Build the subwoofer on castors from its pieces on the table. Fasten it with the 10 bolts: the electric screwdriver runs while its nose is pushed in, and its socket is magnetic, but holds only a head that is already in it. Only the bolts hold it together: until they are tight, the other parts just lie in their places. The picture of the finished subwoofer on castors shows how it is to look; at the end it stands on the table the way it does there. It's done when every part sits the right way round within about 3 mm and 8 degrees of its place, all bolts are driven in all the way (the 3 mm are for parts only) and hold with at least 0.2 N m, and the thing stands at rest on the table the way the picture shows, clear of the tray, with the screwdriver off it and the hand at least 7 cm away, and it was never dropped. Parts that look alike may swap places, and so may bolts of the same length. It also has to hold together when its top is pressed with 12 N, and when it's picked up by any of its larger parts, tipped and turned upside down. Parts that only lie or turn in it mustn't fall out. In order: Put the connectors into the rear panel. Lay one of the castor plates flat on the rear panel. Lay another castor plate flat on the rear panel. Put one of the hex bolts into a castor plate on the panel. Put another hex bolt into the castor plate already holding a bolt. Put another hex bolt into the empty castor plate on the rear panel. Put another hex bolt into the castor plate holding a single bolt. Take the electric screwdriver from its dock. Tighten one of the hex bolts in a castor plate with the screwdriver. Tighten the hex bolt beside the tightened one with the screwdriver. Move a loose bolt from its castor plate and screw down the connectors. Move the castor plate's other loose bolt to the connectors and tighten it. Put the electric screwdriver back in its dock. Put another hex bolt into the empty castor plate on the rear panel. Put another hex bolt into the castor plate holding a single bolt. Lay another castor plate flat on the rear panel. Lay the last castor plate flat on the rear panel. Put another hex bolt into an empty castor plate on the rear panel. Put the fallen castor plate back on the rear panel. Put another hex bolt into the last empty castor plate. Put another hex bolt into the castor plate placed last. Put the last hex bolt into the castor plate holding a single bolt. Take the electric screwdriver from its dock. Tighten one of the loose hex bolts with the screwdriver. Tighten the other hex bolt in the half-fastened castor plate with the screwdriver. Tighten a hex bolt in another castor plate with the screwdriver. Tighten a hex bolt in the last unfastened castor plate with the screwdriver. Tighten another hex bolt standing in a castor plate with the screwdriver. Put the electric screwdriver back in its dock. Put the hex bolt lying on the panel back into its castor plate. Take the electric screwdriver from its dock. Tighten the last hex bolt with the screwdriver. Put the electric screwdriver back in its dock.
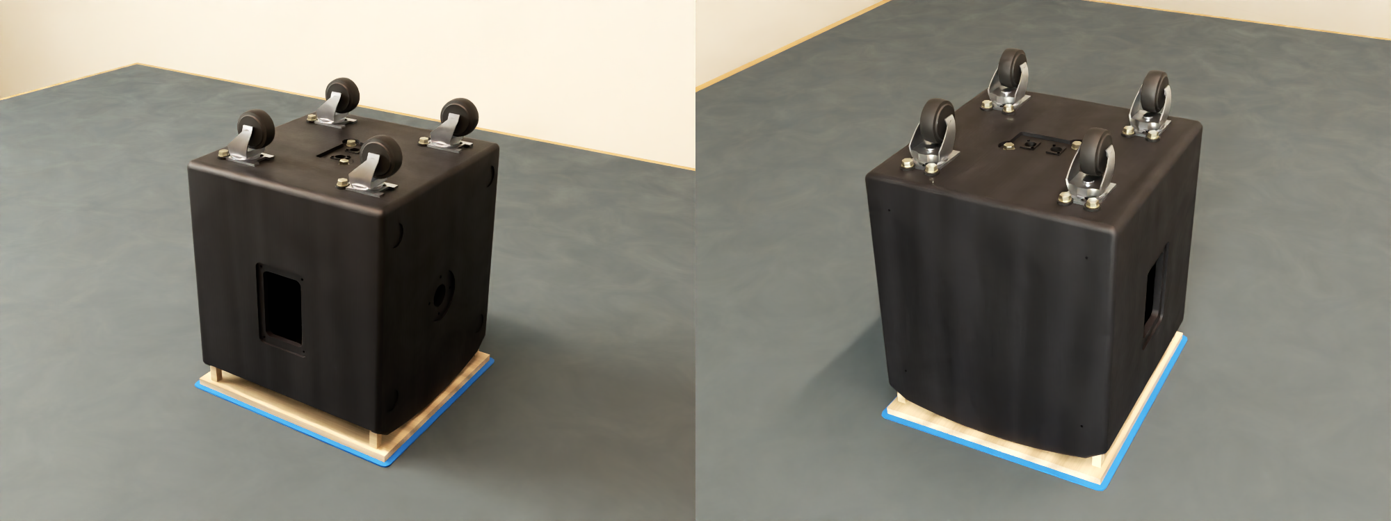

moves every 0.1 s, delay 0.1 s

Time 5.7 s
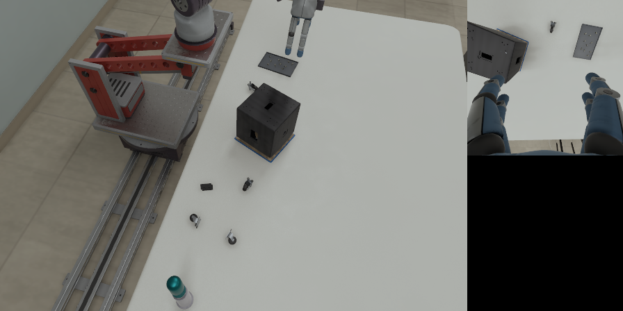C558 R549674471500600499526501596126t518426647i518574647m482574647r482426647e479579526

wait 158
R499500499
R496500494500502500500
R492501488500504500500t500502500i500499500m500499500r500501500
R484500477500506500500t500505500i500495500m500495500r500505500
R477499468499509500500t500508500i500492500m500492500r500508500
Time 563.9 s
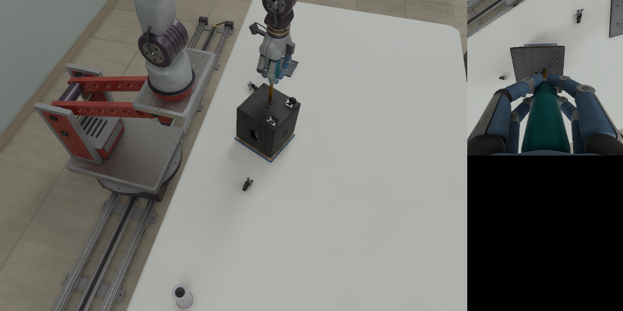C558 R528680435501600500562499578005t519489645i518511645m482510645r482489645e449576471

Ri500486493
Rt499508496
hold
hold
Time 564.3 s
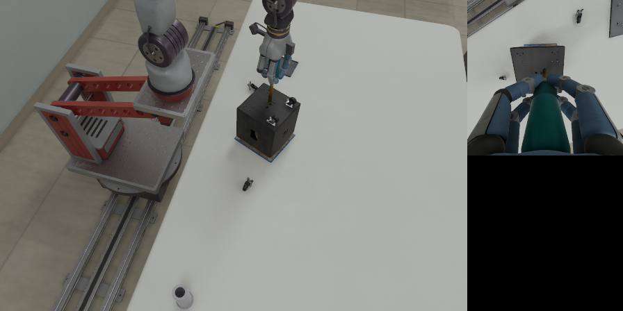C558 R528680435501600500562499578005t519489645i518511645m482510645r482489645e449576471

hold
Rt499509496i500485493
Rr500514494
hold
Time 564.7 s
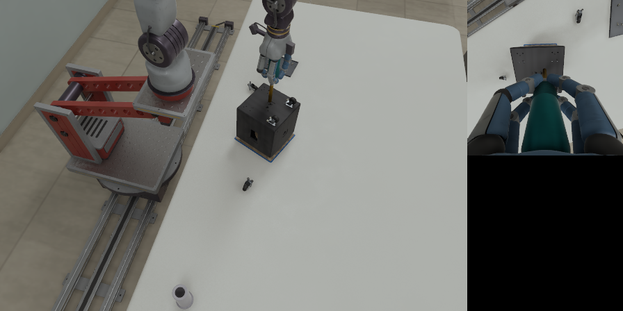C558 R528680435501600500562499578005t519489645i518511645m482510645r482489645e449576471

hold
hold
hold
hold
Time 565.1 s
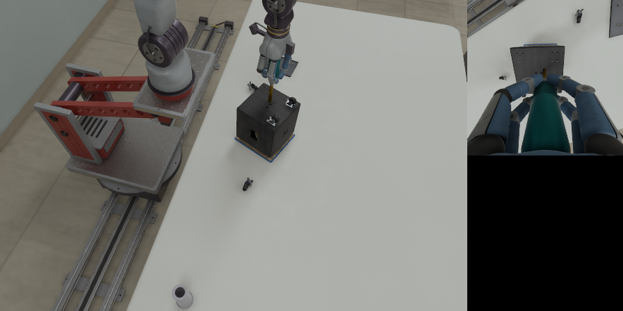C558 R528680435501600500562499578005t519489645i518511645m482510645r482489645e449576471

Rt499508496i500486493
Rr500513494
hold
Rt499509496i500485493
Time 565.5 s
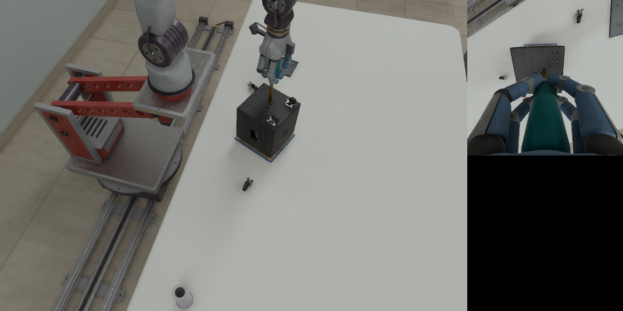C558 R528680435501600500562499578005t519489645i518511645m482510645r482489645e449576471

Rr500514493
hold
hold
hold
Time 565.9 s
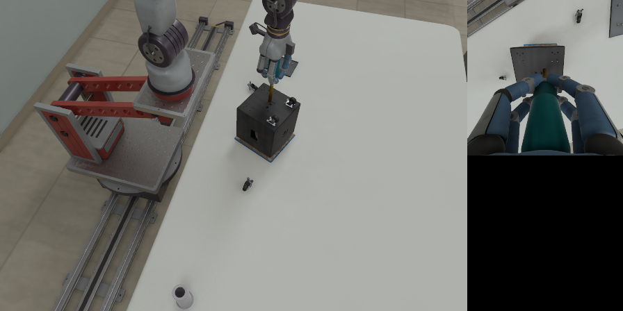C558 R528680435501600500562499578005t519489645i518511645m482510645r482489645e449576471

hold
hold
hold
hold
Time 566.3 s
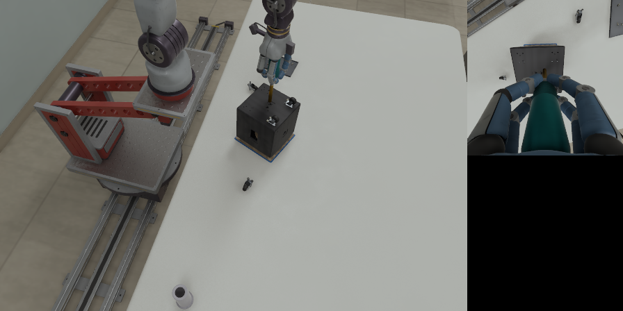C558 R528680435501600500562499578005t519489645i518511645m482510645r482489645e449576471

hold
hold
hold
R500502500
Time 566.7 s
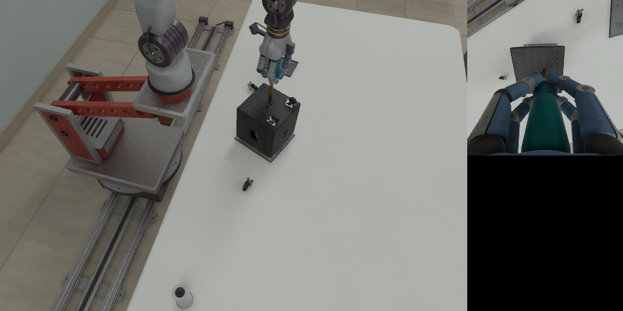C558 R528680435501600500562499578005t519489645i518511645m482510645r482489645e449576471

R500499500
R501496500
R505491500
R512485499
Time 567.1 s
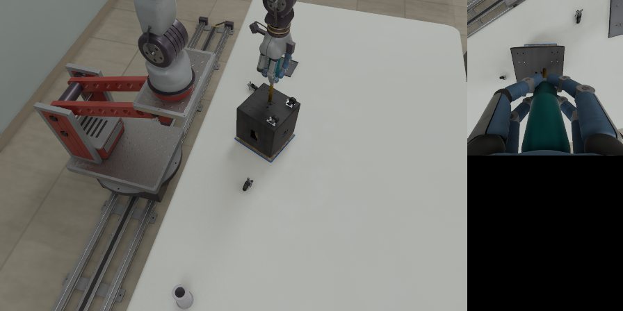C558 R528679435501600500562499578005t520489645i518511645m482510645r482489645e449576471

R520479499501500500500i500486493
R524479498t499508496r500513494
R527480497
R526483497
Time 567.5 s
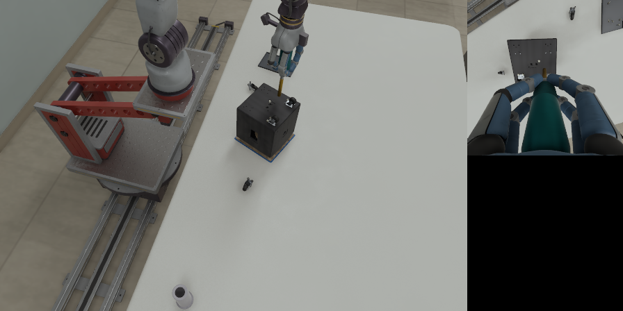C558 R536671434501600501562499578005t520489645i518511645m482510645r482489645e453577469

R519488499
R511492500
R505495499
R502498499
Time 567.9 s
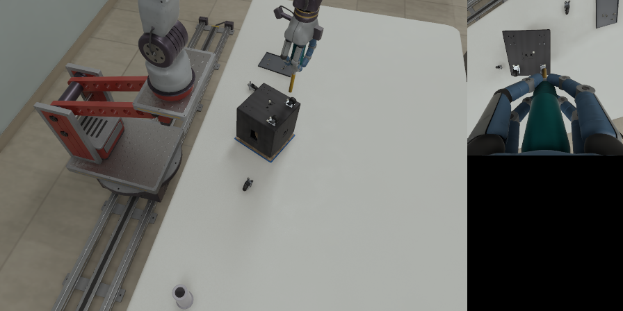C558 R543667434501600501562499578005t520489645i518511645m482510645r482489645e458578467

hold
hold
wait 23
R499504501
R498509503
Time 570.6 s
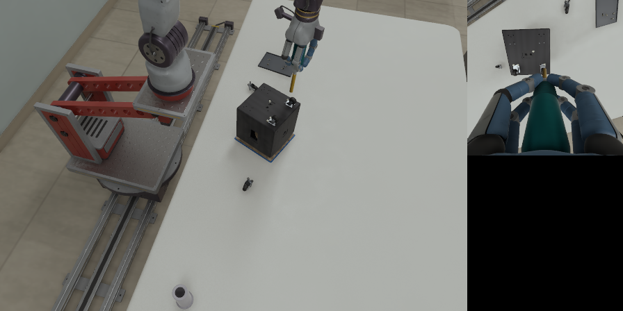C558 R543667434501600501562499578005t520489645i518511645m482510645r482489645e459578467

R497512503
R497512503
R498512502499500500500
R499511501
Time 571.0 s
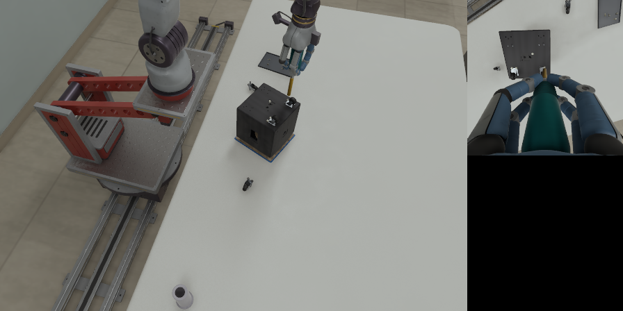C558 R542672435501600501562499578005t520489645i518511645m482510645r482489645e459578467

R499509501
R500506500
R500503500
hold
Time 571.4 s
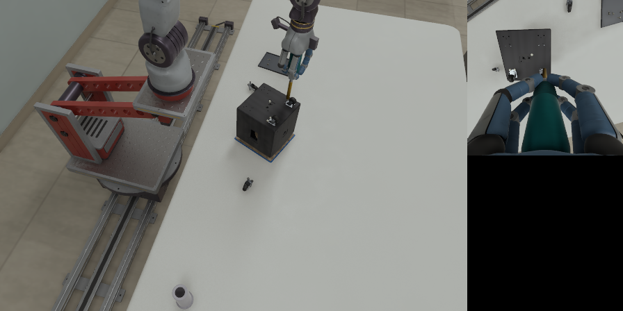C558 R542675435501600500562500578005t520489645i518511645m482510645r482489645e460578467

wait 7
R500501500
R500502500
R500502501
hold
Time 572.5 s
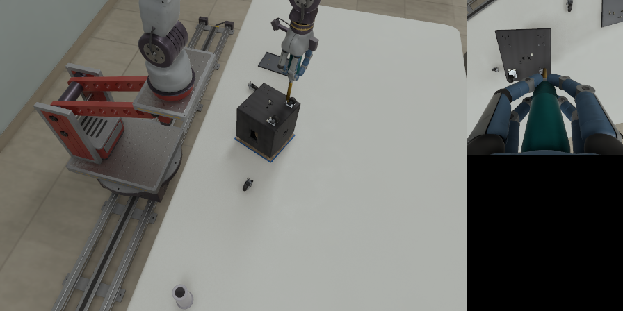C558 R542677435501600500562500578005t520489645i518511645m482510645r482489645e460578467

R501500502
R501499502
hold
R499499500r500514493
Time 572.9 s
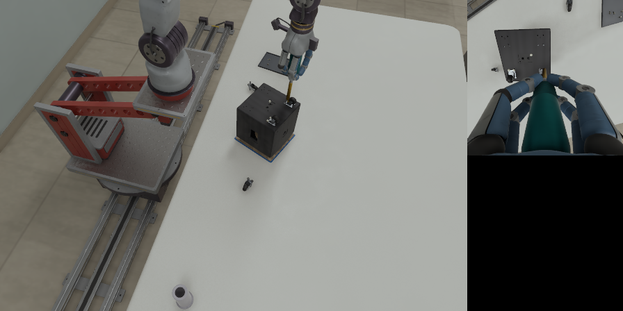C558 R542677435501600500562500578005t520489645i518511645m482510645r482489645e460578467

hold
R499499499
R499499498
R500499498
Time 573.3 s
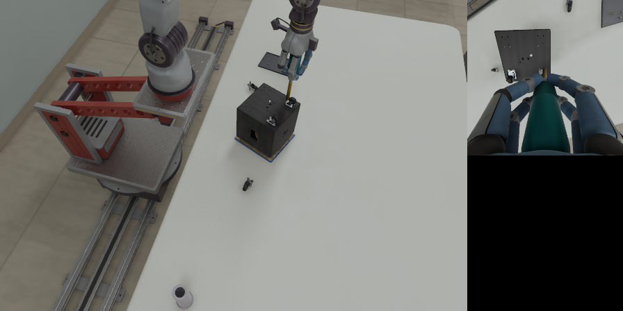C558 R542677435501600500562500578006t520489645i518511645m482510645r482489645e460578467

R501500499
R502500500
R502499500
R501498501i500485493m500487493
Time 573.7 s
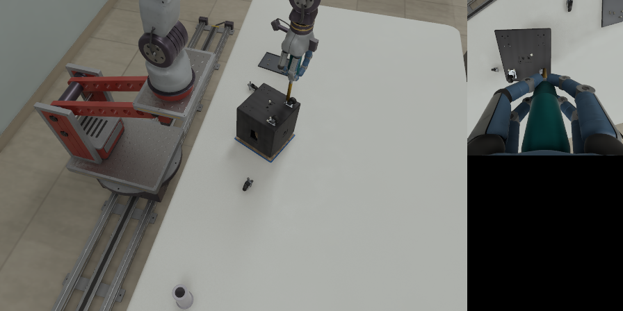C558 R542677435501600500562500578006t520489645i518511645m482510645r482489645e461578467

R500499502
hold
R499500501t499509496
R499500500
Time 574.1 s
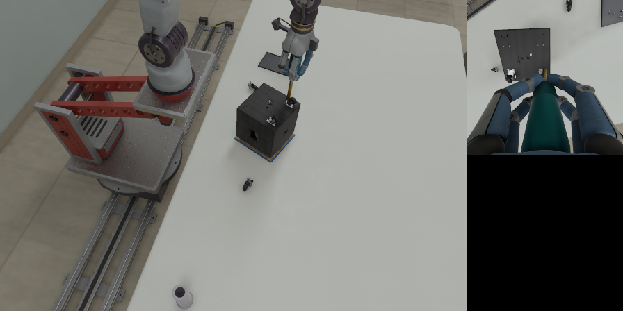C558 R543677435501600500562500578005t520489645i518511645m482510645r482489645e461578467

R499500499
R499500498
hold
R500500499t499508496
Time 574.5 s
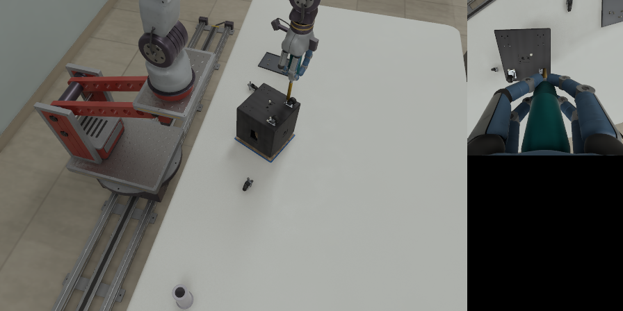C558 R542677435501600500562499578005t520490645i518511645m482510645r482489645e460578467

R501500499500500500500i500486493
R502500499m500487494
hold
R500499500i500485493
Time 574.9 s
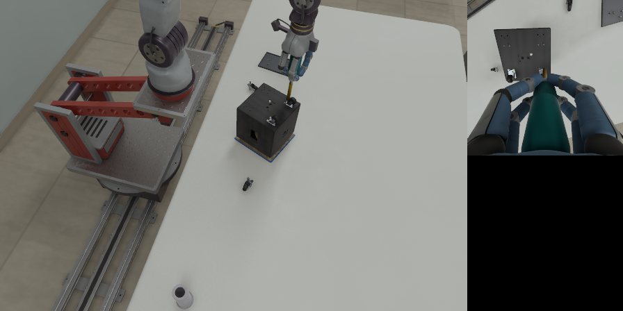C558 R543677435501600500562499578005t520489645i518511645m482510645r482489645e461578467

hold
hold
R500499500
hold
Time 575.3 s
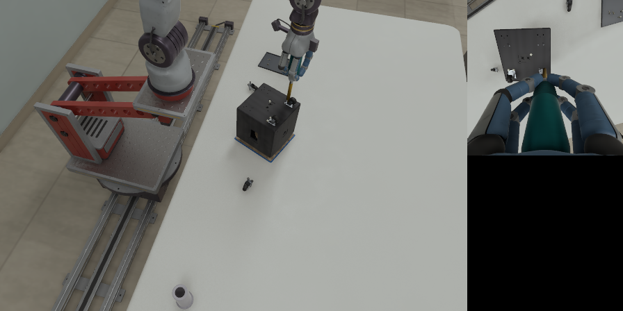C558 R543677435501600500562499578005t520489645i518511645m482510645r482489645e461578467

hold
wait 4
R500498500
R500494500
R500489499
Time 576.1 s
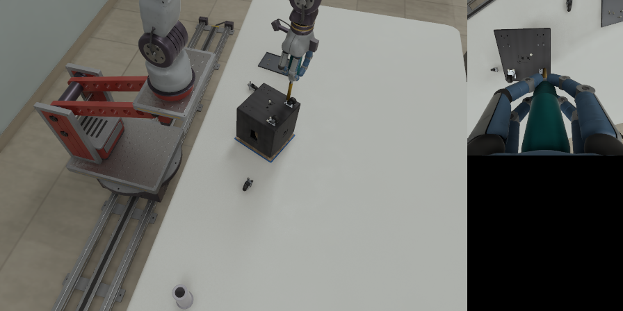C558 R543677435501600500562499578005t520489645i518511645m482510645r482489645e461578467

R501482498
R502479498
R502480498
R501486498
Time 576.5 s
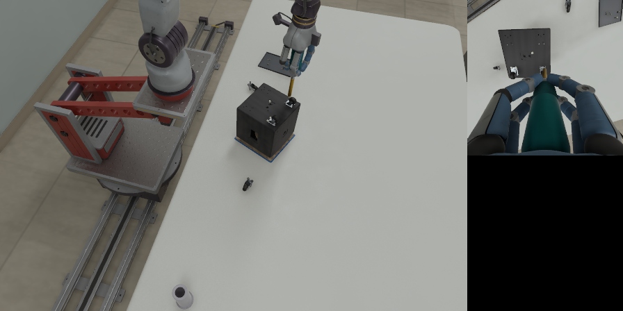C558 R543671434501600500562499578005t520489645i518511645m482510645r482489645e459578467

hold
hold
hold
hold
